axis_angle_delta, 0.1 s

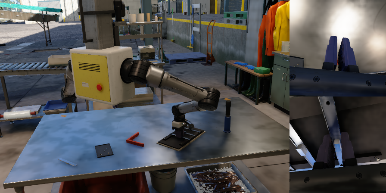R 383 -249 37, 0 0 -100, -100 7 0, 15. L 340 259 159, 0 0 -100, 86 -50 0, 8. Base. Camera -1001 -1046 819, 76 58 -31, 60 -80 -5

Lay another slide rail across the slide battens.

right position: 0.0 0.0 -0.2; gripper: 3.6
left position: 0.0 0.0 0.0; rotation: -0.26 -0.21 0.94 0.1; gripper: 0.9
